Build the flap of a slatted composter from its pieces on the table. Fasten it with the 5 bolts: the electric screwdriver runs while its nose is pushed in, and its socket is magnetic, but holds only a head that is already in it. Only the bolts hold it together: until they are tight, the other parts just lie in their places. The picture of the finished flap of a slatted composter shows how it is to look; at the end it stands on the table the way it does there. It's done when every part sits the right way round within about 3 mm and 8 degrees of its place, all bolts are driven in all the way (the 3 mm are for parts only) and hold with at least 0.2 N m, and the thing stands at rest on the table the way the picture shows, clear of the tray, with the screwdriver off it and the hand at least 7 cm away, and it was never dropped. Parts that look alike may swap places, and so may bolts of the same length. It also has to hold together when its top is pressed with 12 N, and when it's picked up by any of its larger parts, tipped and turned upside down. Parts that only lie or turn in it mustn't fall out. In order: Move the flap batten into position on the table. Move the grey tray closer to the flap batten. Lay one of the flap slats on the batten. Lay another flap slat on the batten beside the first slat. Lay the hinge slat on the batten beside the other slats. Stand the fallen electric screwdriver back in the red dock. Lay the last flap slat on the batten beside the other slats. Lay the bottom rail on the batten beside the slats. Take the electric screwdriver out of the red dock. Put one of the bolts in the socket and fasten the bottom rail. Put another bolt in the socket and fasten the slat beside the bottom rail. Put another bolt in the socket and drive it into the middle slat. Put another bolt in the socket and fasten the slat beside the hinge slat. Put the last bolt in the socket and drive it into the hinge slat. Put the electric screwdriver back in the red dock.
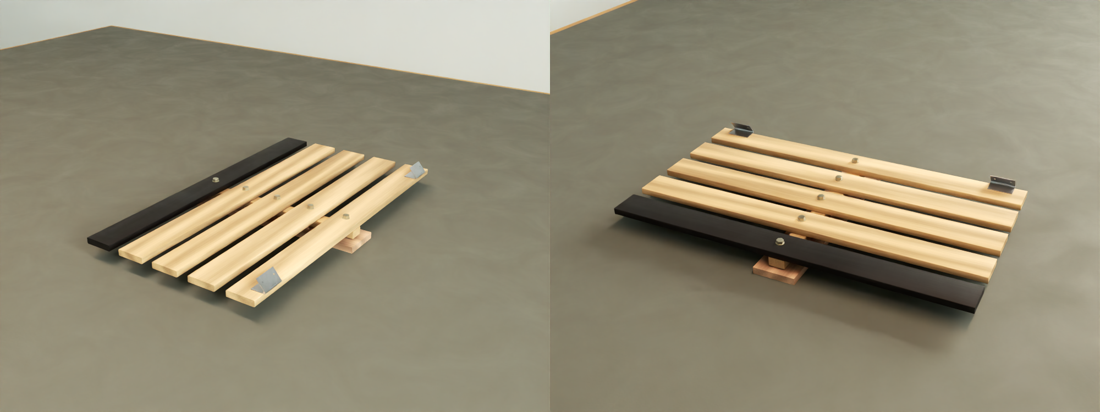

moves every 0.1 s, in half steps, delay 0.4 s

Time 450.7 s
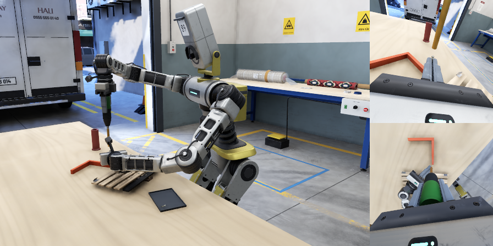C514 R412571589500600500514500599037e430535657 L412620589463516592593500537002e502602520

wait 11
R500502500
R502514501
R503522503
R503516503
R503508503 L500498500
R502502501
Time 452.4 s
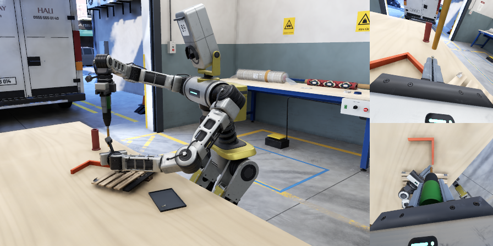C514 R412571589500600499514501599037e430535657 L412620589463516592593500537002e502602520

R500502500500502500500
R500500500500510500500
R500500500500522500500
R500502500500546500500e500494503
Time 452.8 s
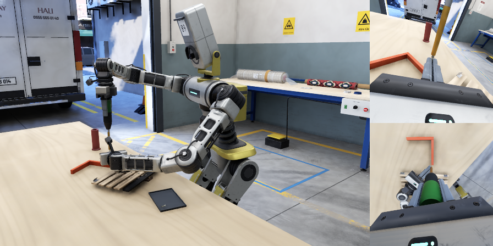C514 R412575590500600500514500599037e430537658 L412620589463516592593500537002e501602520

R500502500500568500500
R500500500500582500500
R500502497500580500500
R501500496500558500500
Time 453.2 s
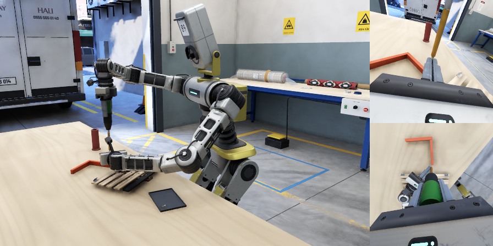C514 R412575590500600499522501598037e430537658 L412620589463516592593500537002e501602520

R503500497500522500500
R503500500499474502500e502496501
R502500501499436502500
R502500501500416500500 L500496500
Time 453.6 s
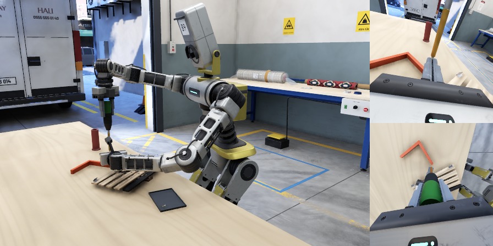C514 R412576590500600499569500572037e430536658 L412620589463517591593500537002e501601521

R502500501500410500500
R500500503500410500500e499504502
R497500503501410498500
R499500502501410498500
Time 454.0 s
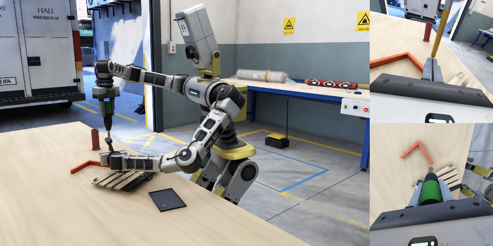C514 R412576589499600500560501580037e430536658 L412620589463517591593500537001e501602520

R500502500502412501500
R500502500502422501500e500502500
R500500500500446500500
R500498500500498500500
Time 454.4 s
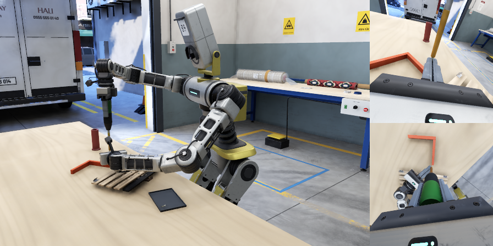C514 R412576590500600499499501600037e430537658 L412620590463517592593500537002e501602520

R500498500502546501500
R500498500503572500500
R500498500500578500500e503492500
R502500501500572500500
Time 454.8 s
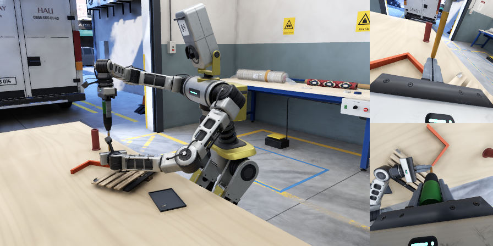C514 R412576590500600499447501585037e429539658 L412620589463517592593500537001e501602520

R502498501500556500500
R501498498500530500500
hold
hold
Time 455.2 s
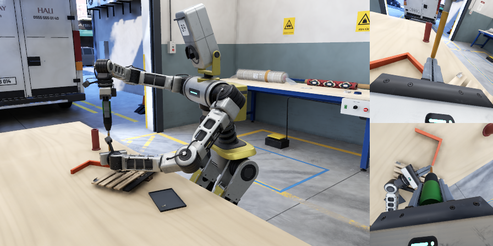C514 R412576589500600499488501599037e430538658 L412620589463516592593500537002e501602520

hold
R502498501
hold
hold
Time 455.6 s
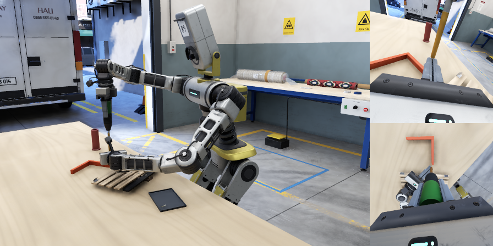C514 R412576589500600499514501599037e430538658 L412620589463517592593500537002e501602520

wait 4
L500500500500500500516
hold
hold
hold
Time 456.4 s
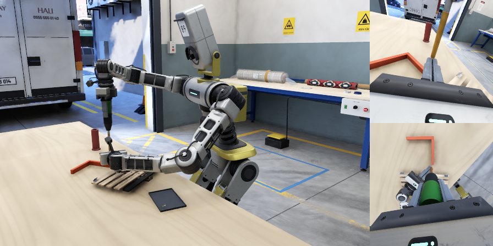C514 R412576589500600499514501599037e430538658 L412620589463516592593500537002e501602520

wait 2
R500496500 L501500498
R500492500 L503502497
R500488500 L504500493
R500486500 L506500487e505492491
R500488500 L504500485
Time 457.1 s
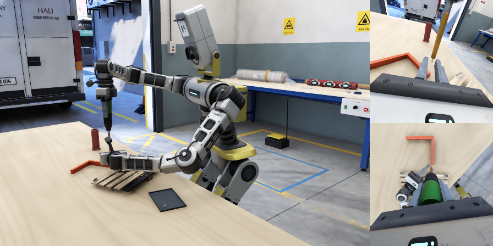C514 R412576589500600499514501599037e430538658 L412620589463516592593500537018e501602520

L503500490
hold
hold
hold
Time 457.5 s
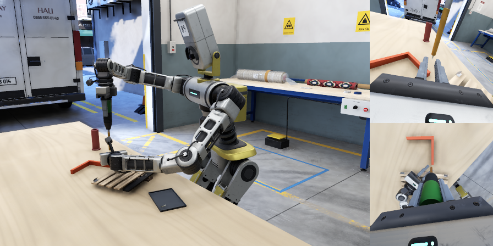C514 R412575589500600499514501599037e430537658 L413620588463516592593500537018e502602519

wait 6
R509500492 L508502494497500497500
R519504480 L519504480491500495500
R535508464 L533506462484500495500
R546512453 L546510450478500492500
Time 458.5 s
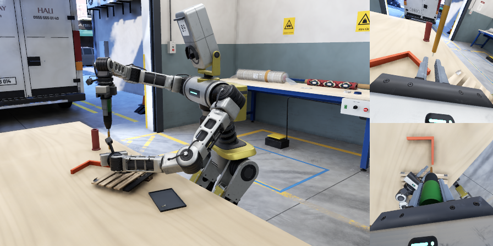C514 R412574589500600499514501599037e430536658 L413620587463516592593500537018e503601518

R551518446 L553514445475500490500
R551520446 L554518446472500487500
R548524451 L547522458472500487500
R540526458e506504461 L537526471473500489500
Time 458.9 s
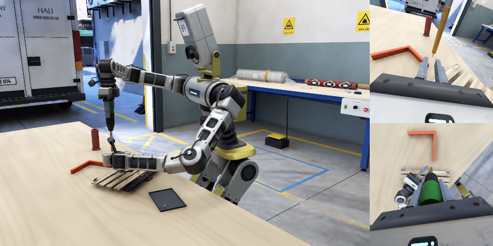C514 R417576584500600499514501599037e430537655 L418621581464525590593500537018e506600513

R531526466501500498500 L524524483476502491500
R522522476 L513520490482502493500
R513514487 L507514495491500495500
R505504497
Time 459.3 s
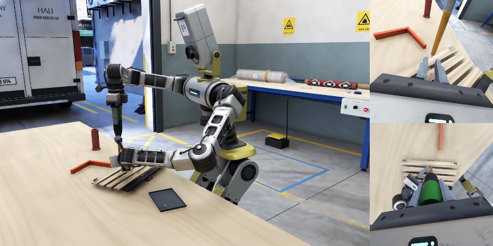C514 R428581573500600499514501599037e431539646 L429625571466546582593500538018e513592501

hold
hold
hold
hold
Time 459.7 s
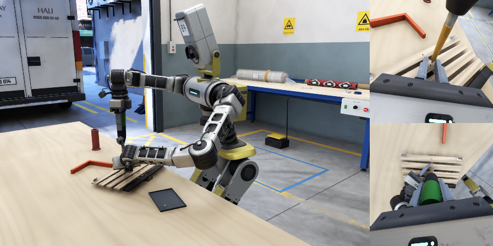C514 R432585569500600500514500599037e431540640 L431629569469556577593500538018e514588498

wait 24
R500502500 L500502503
R498508499 L500508503
R498510499 L500512503
R498508499 L499510502
R500506500
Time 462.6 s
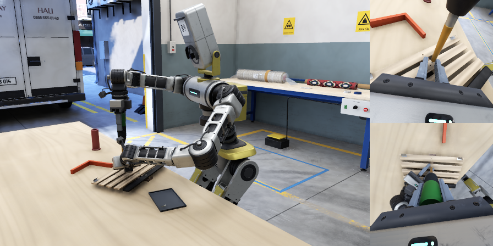C514 R432585569500600500514500599037e431540641 L431629569469556577593500538018e514588498

R500506500 L500504500
R500504500 L502506501
R501502498 L502508501
R501504498
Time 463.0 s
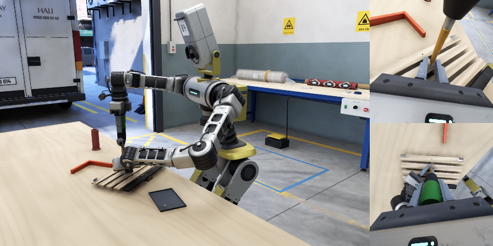C514 R431588568500600500514500599037e431541640 L431631570469555577593500538018e514589499

R500506500
R500508500
R500506500
R500504500
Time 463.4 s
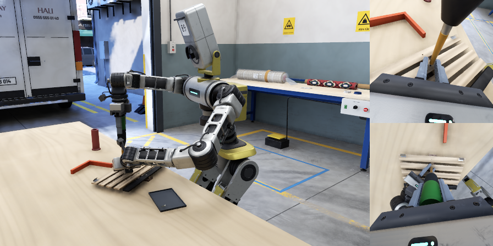C514 R432589568500600500514500599037e431542640 L431631570468555577593500538018e514590499

hold
hold
hold
hold
